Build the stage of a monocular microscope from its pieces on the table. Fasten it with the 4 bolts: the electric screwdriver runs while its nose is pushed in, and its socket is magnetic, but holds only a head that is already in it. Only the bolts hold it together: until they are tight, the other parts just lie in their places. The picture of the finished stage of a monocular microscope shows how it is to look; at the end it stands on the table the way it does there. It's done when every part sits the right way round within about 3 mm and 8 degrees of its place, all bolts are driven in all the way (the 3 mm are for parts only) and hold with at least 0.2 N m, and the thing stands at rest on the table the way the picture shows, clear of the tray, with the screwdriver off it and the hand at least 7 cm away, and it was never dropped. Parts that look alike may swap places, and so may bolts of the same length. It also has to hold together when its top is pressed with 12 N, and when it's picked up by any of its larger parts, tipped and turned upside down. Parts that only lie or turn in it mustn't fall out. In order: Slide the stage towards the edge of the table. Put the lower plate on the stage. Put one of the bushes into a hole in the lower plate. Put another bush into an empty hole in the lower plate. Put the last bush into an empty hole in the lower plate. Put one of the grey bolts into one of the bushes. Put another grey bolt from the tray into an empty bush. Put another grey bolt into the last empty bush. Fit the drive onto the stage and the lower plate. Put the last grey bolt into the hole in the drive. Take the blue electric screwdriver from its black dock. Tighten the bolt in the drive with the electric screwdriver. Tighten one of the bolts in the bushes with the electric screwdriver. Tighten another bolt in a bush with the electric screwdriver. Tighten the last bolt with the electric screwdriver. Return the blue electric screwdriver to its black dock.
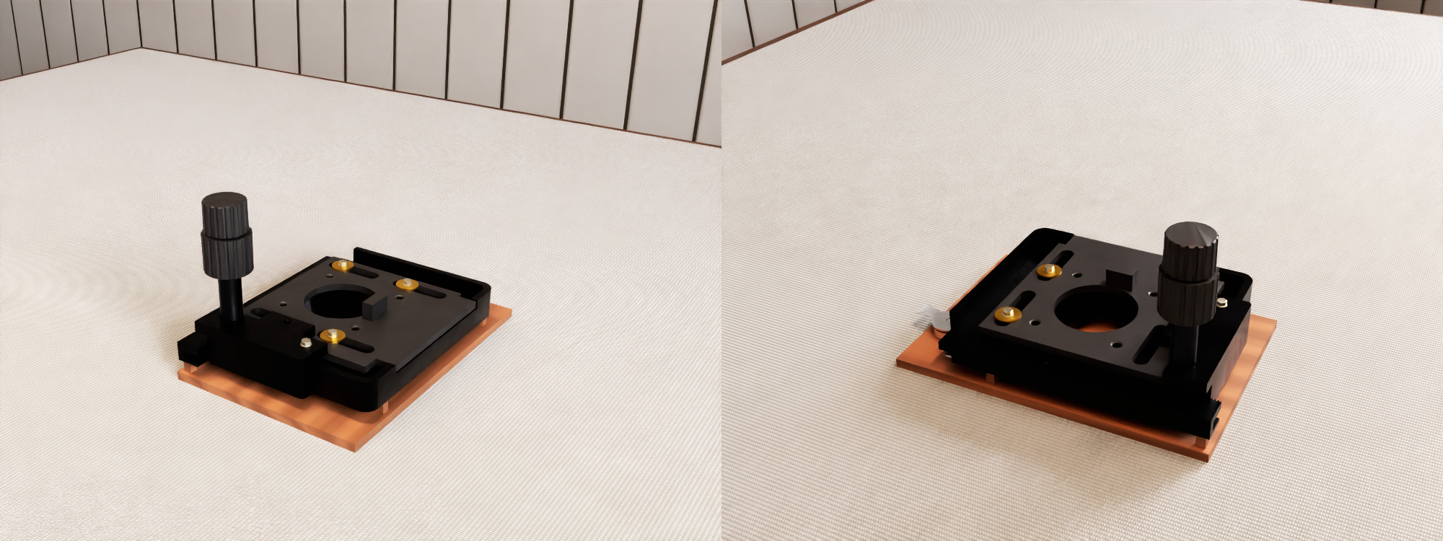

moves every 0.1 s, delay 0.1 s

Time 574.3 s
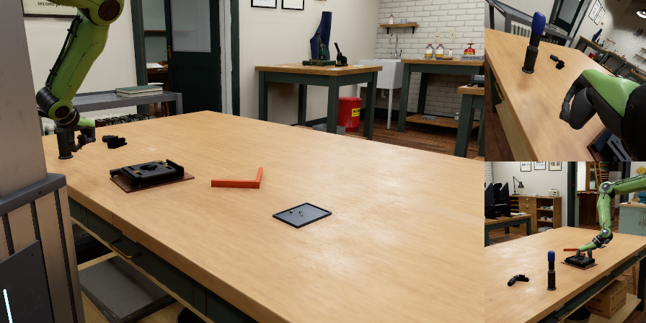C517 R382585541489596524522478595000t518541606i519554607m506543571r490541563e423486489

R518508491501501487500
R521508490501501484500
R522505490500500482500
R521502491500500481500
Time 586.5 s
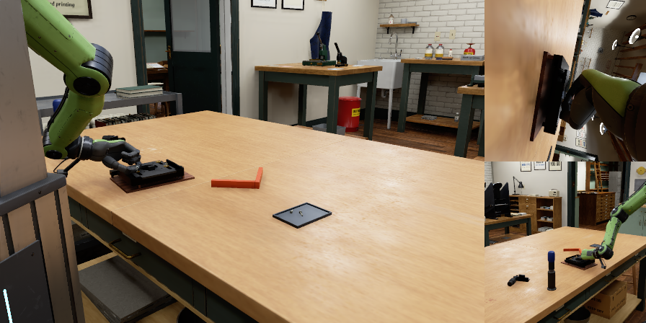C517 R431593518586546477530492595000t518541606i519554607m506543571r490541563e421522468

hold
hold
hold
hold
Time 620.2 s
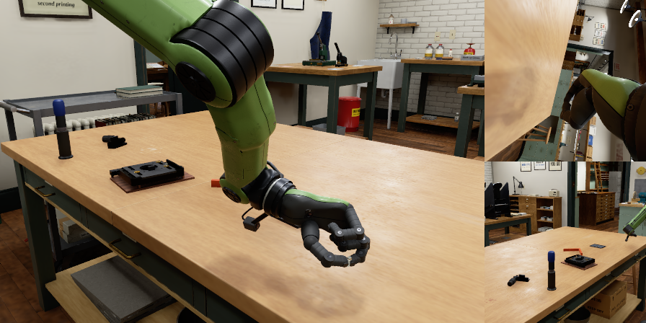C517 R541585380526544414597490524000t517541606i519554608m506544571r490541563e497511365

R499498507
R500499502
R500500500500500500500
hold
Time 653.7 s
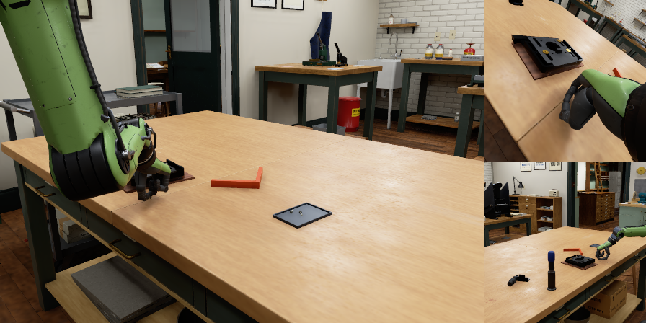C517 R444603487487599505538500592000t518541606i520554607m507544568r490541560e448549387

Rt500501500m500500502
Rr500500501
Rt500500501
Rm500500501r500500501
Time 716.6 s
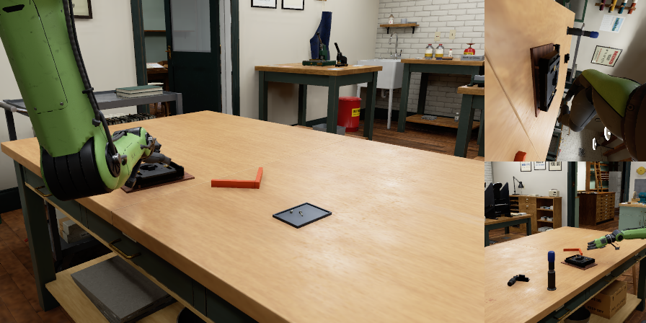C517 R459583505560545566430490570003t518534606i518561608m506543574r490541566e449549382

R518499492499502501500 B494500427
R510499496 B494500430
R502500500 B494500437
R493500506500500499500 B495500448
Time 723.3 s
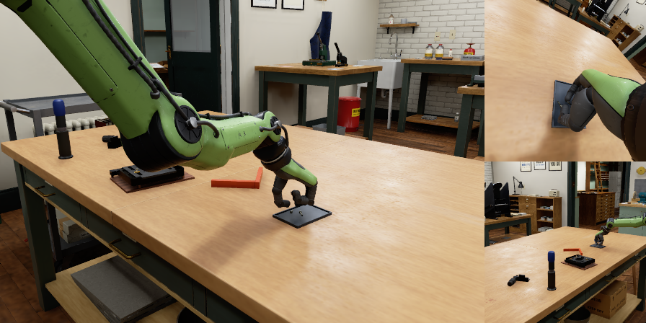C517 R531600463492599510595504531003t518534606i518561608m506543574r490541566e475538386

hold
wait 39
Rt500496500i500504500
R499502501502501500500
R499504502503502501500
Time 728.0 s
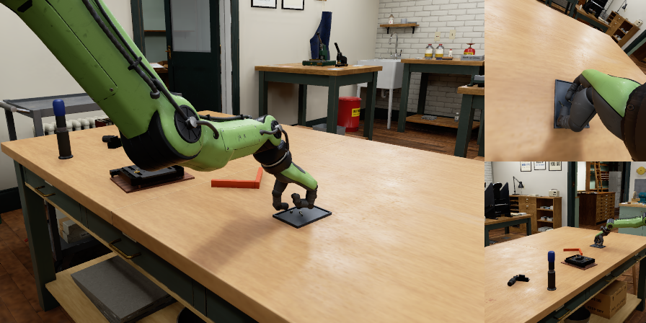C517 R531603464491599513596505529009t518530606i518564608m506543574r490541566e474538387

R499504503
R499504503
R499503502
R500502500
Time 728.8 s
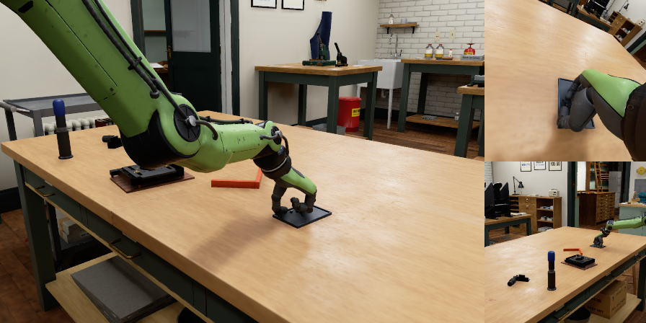C517 R530605465491599514595505530009t517530606i518564607m506543574r490541566e474538388

Ri499500500
R499503500t500500501
hold
R500500500
Rt500499501
Ri500500501
Rt500499501
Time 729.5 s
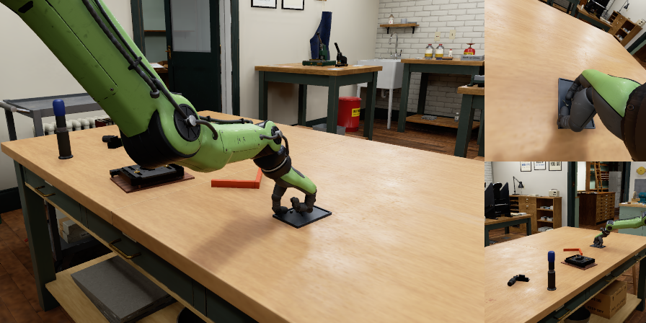C517 R530604465491599514595505530009t517530606i518564608m506543574r490541566e474538389

hold
Rt500499501
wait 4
Ri499500500
hold
hold
hold
Rt500501500i500499499
R499501499t501503499i501496499m500500498r500500498
R499502499500499500500t501505498i501495498m500500497r500500497
Rm500500497r500500497
R501501500t500504499i500497499m500500497r500500497
R500499500m500500497r500500497
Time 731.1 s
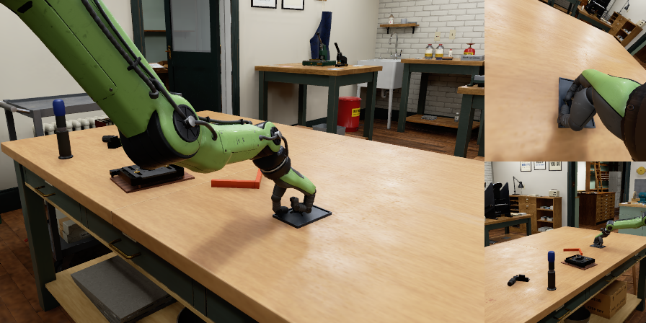C517 R530605465491599514595505531002t518534605i519559606m506543571r490541563e474538388

Ri500498500m500500497r500500497
R500499500t500502500i500498500m500500497r500500497
Ri500498500m500500497r500501497
Rt500502500i500498500m500500497
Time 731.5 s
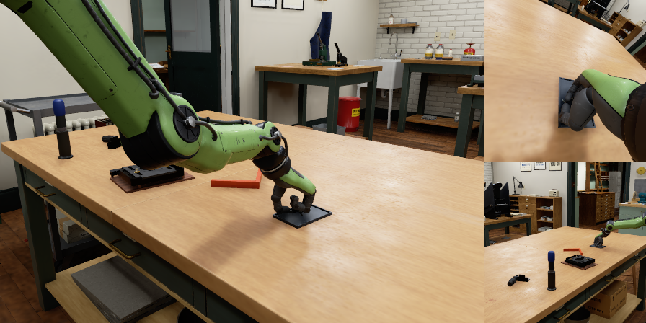C517 R530605465491599514595505531000t518537605i519557606m506543567r490541560e474538388

Rt500497502i500502502m500500506r500499506
Ri499503502m500501505r500498507
Rm500500506r500499506
Rr500500503
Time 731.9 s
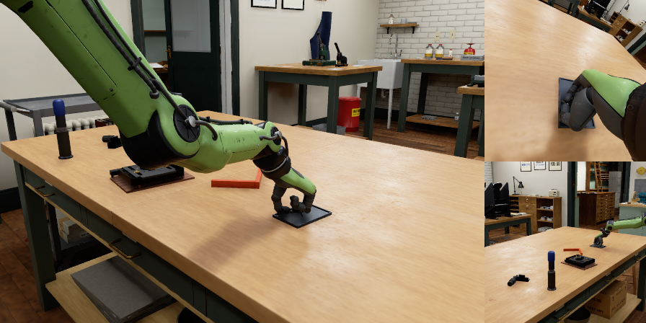C517 R530605465491599514595504531001t518535606i518558608m506544571r490540564e474538388

Rt500501500i500499500m500500503
Rt500504499i501497499m500500501r500500499
R501501500500501500500t500506498i501495498m500500497r500500497
hold
R500500500500500500500m500500497r500500497
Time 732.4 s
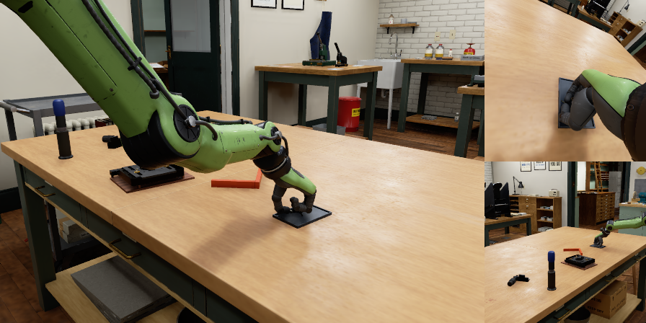C517 R530605465491599514595505530000t518539605i519555606m506543570r490540564e474538389

Rm500500497r500500497
Rt500502500i500498500m500500497r500500497
Rm500500497r500500497
Rt500502499m500500497r500501497
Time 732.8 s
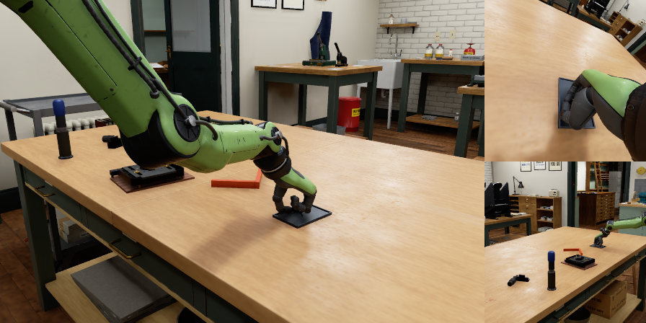C517 R530605465491599514595505530000t518541605i519554607m506543567r490540560e474538388

Rt500503499i500497499m500500497
Rr500501498
Rm500501498r500501498
hold
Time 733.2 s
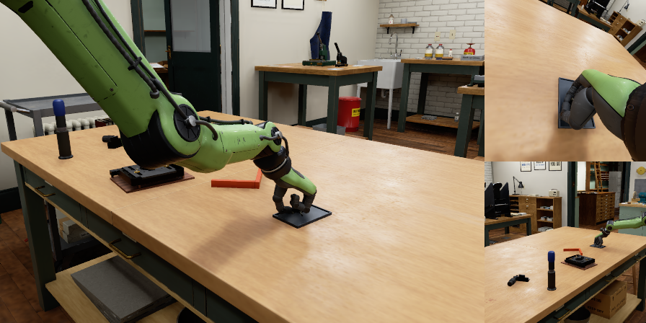C517 R530605465491599514595505530000t518541605i519554607m507543564r490541558e474538388

Ri501496498r500501499
Rt501504498m500501499r500501499
hold
Rt500504498
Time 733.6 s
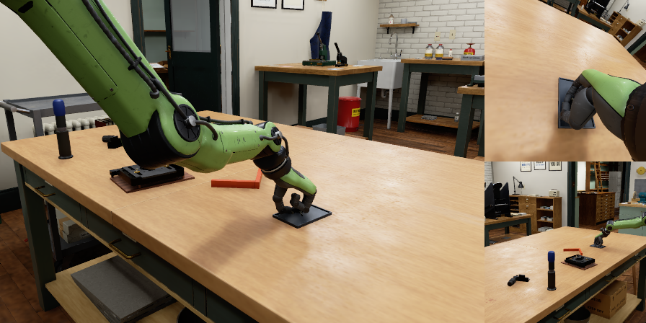C517 R530605465491599514595505530000t518541606i519553607m506545563r490543556e474538388

hold
hold
hold
R500499500
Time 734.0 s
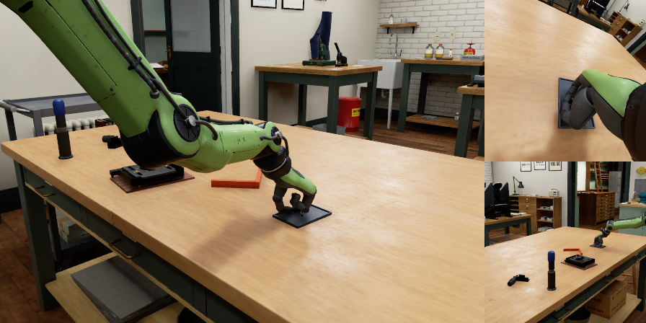C517 R530605465491599514595505530000t518541606i519553607m506545563r490543556e474538388

hold
R500500500
hold
hold
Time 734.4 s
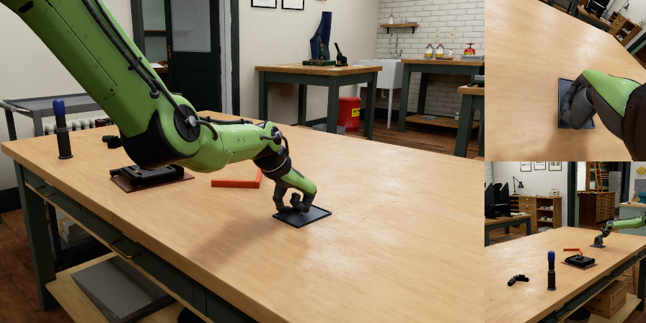C517 R530605465491599514595505530000t518541606i519553607m506545563r490543556e474538388

hold
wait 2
Rt501504498
Rt501503499i500497499
R500499500t501502499i500498499m500500501r500500501
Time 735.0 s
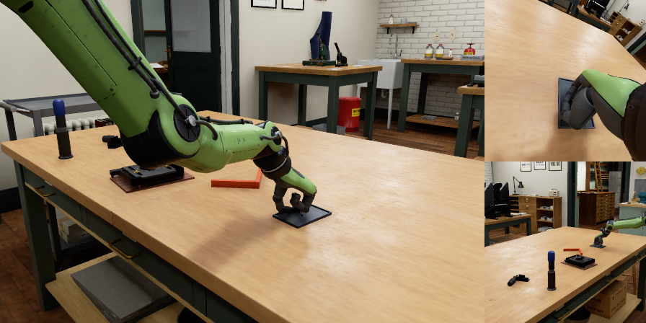C517 R530605465491599514595505530000t518541606i519553607m506545563r490543556e474538388

R500497500m500499502r500500502
R500496500t500501499i500499499m500499503r500499503
R500496500m500499504r500499503
R500497500t500501500m500500504r500499503
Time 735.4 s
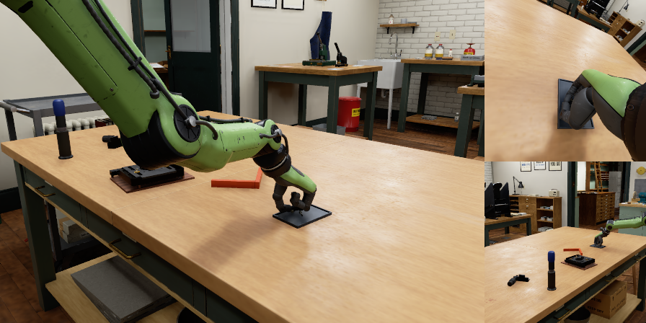C517 R530603465491599514595504530000t518541606i519554607m507544565r490542558e474538388

R500497500
Rm500500502r500499502
Rm500500502
R500500500i500499500r500500502
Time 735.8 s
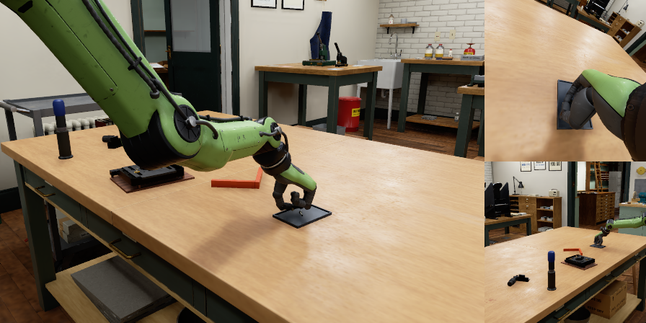C517 R530603465491599514595504530000t518541606i519554607m507544569r490541561e474538388

Rt500500499m500500502
R500500500500500500500r500500501
hold
Rt500501500
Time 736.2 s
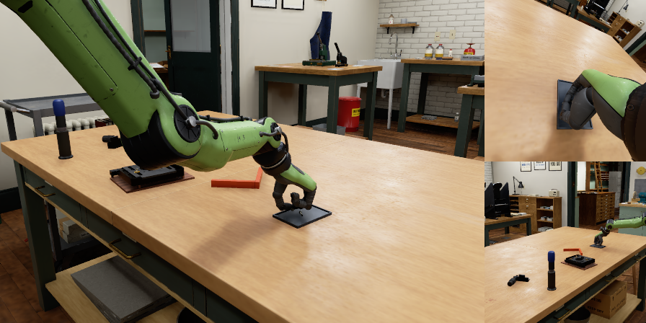C517 R530603465491599514595504530000t518540606i519553607m507544570r490541562e474538388

hold
hold
Rr500500501
hold
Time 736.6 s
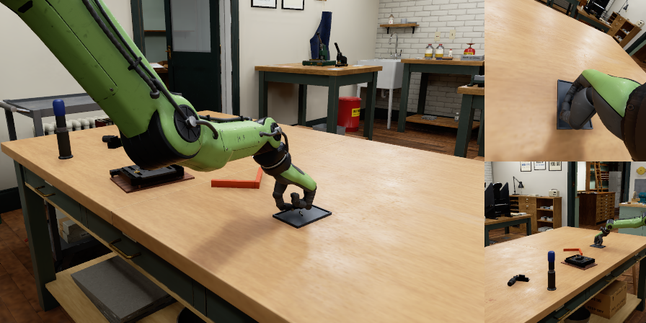C517 R530603465491599514595504530000t518540606i519553608m507544570r490541563e474538388

hold
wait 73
Rt499500500
hold
hold
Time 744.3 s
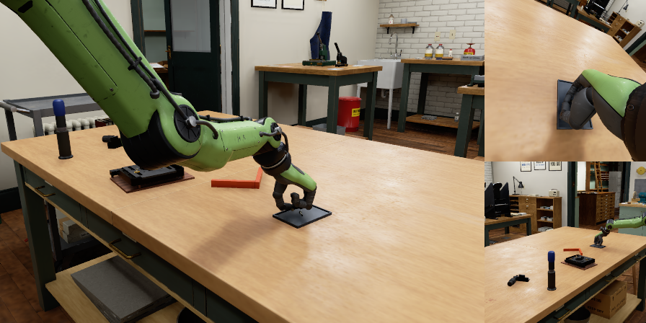C517 R530603465491599514595504530000t517540606i519553608m507544570r490541563e474538388

hold
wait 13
Rt501501500
hold
hold
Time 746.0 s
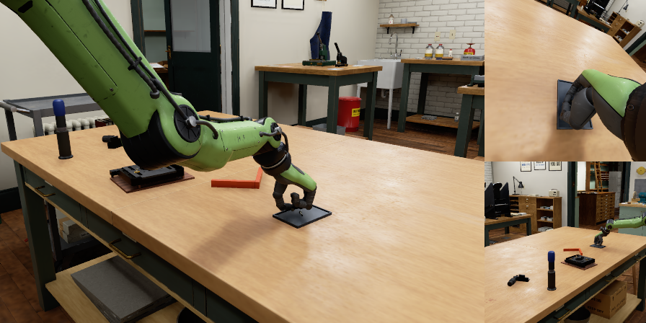C517 R530603465491599514595504530000t517540606i519553608m507544570r490541563e474538388

hold
hold
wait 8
R500498500
R500495501500501500500
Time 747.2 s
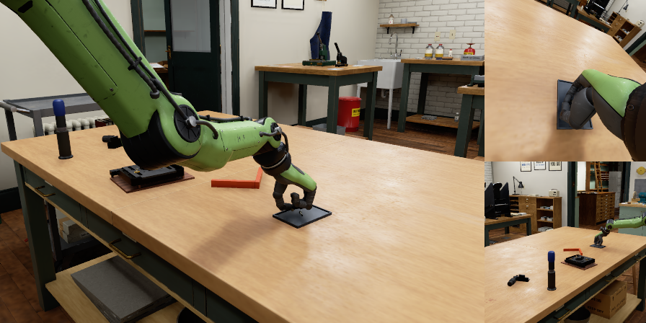C517 R530603465491599514595504530000t518541606i519554608m507544570r490541563e474538388

R501487501500502500500
R502478503500503500500
R503467505499504500500
R504457508499505500500
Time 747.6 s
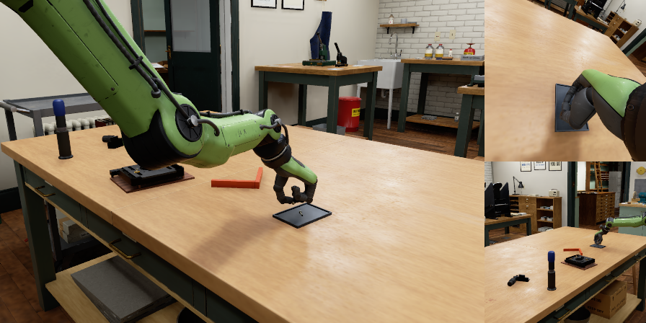C517 R531596465492599514596504527000t518541606i519554608m507544570r490541563e475537387

R504452507500506500500
R503451504500507500500
R502451502500507500500
R500451500499506500500
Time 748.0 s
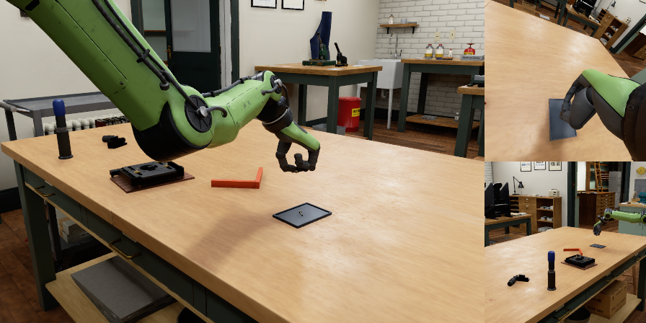C517 R533575468493599514598504518000t518541606i519554608m507544570r490541563e480534390

R497452497499506500500
R495453495500507500500
R494461494500506500500
R495469494500505500500
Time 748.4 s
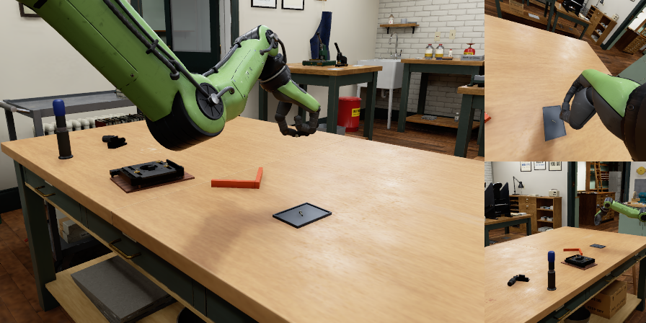C517 R531555466495599515600504508000t518541606i519554608m507544570r490541563e483531391

R497480496
R498488499499502501500
R499495500
R499499500500500500500
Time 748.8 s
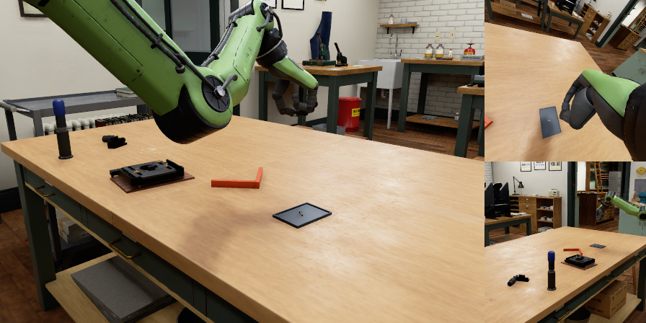C517 R530547465495599515600505504000t518541606i519554608m507544570r490541563e484529393

hold
R500500500
hold
hold
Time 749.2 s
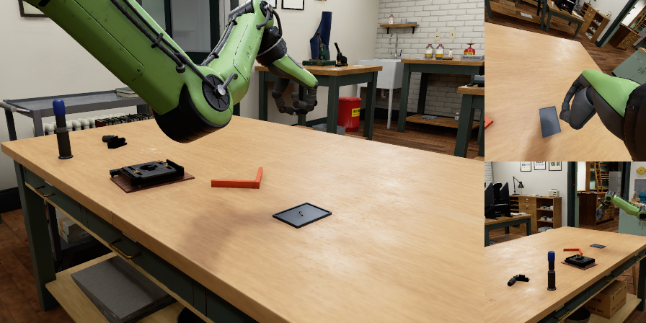C517 R530548465495599515600504504000t518541606i519554608m507544570r490541563e484529392

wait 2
B500500501
R498500502 B500500506
R495500506501498501500 B500500516
R491499513501496501500 B500500528
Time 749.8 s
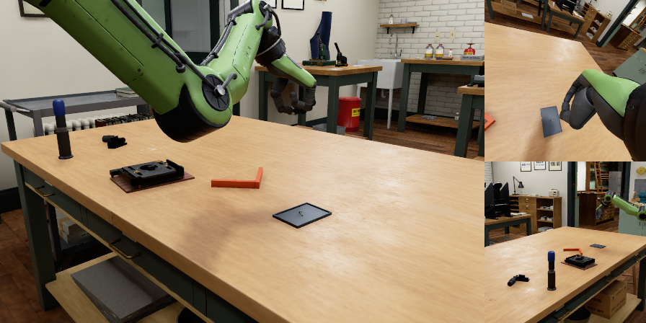C517 R527548468494599515600505507000t518541606i519554608m507544570r490541563e483529395

R487499518501494502500 B500500538
R484499519501494502500 B500500548
R483499517501494502500 B500500556
R484499515501495502500t499500500 B500500564
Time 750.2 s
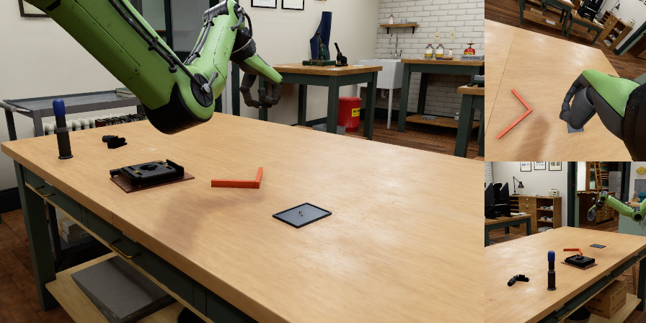C517 R505547493487598515595508529000t518541606i519554608m507544570r490541563e474530413

R485499514501495502500 B500500570
R486499512501495502500 B500500576
R487500509501496501500 B500500579
R489500506501497501500 B500500581
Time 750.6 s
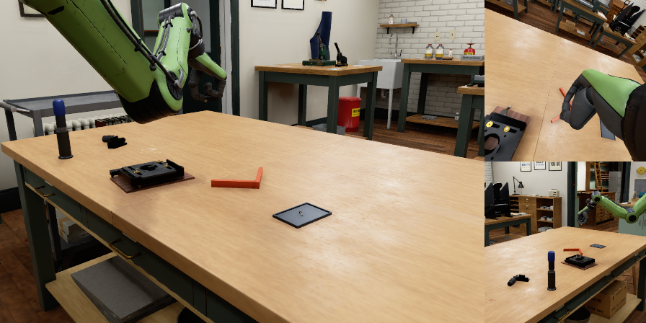C517 R468547520481598511583510555000t517541606i519554608m507544570r490541563e457530433

R492500503 B500500581
R496499501 B500500581
R499499500500500500500 B500500579
R502500499 B500500575
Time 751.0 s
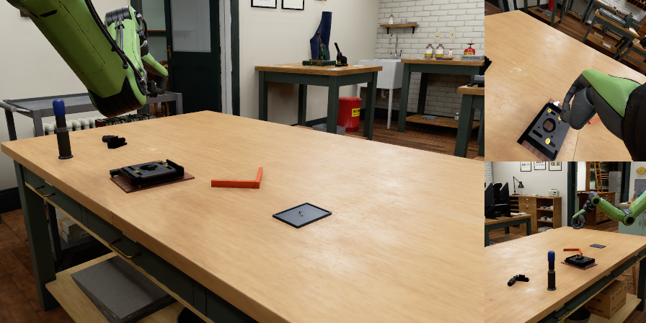C517 R422547536478597505564510576000t517541606i519553608m507544570r490541563e438530448

R506500498500502499500 B500500568
R511500497500503499500 B500500561
R515500497500504499500 B500500554
R517500498501504498500 B500500545
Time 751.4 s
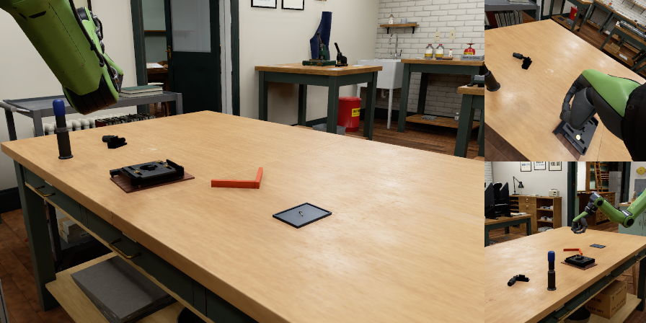C517 R398547539479598503555510583000t517541606i519553608m507544570r490541563e424530456

R519500499501505498500 B500500536
R521500499500505498500 B500500525
R523500498500506498500 B500500514
R525500498501506497500t501501500 B502500504
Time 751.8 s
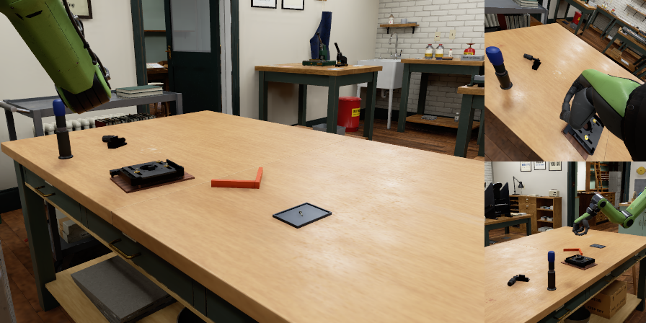C517 R394547539483598504556506583000t517541606i519553608m507544570r490541563e422530458

R523501499501506497500 B508500501
R515501500 B517500503
B526500507
R496502502 B535500509
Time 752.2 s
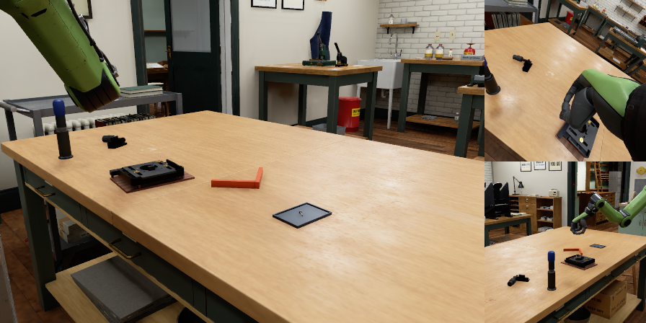C517 R395547544485599506558504581000t518541606i519554608m507544570r490541563e423529464

R494501502 B544500511
R495500501499499500500 B552501513
R495500502500499500500 B557501515
R494501502500499500500 B562501515
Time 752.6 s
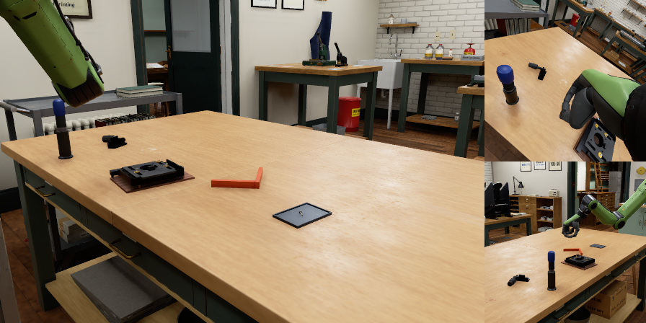C517 R375547562484599504554505584000t518541606i519554608m507544570r490541563e406529483

B567501515
R498500500 B570501517
R497500501500500500500 B571501517
B570501517
